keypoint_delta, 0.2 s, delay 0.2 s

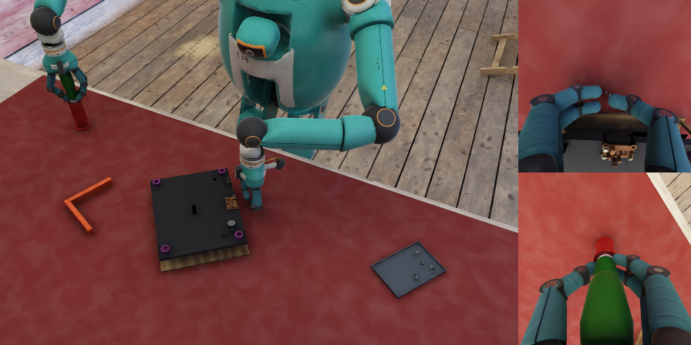R -548 798 1124, 1 100 2, 93 -1 37, 19, tips 0 -19 145, 12 19 146, -12 17 146. L -11 899 796, 0 100 0, 27 0 -96, 8, tips 0 13 129, 12 -12 131, -12 -12 131. Base. Camera 918, 0 70 71, 100 -1 0

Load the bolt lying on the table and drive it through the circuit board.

R500506502515500506487500495t500524489i500483493m500483493 L504519501502500496500500505t500500500i500500500m500500500 B500500500
